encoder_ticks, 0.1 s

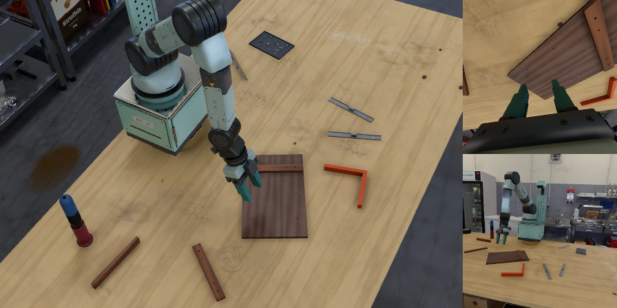R joints 19 41 -3 134 -32 -15 13, 387 -156 105, 33 -1 -94, 3 100 0, 48. Camera 917 -1001 1465, -37 53 -77, 86 51 -6
2266,2509,2018,3567,1678,1880,2201,48

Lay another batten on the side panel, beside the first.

2302,2527,1956,3590,1725,1756,2196,48
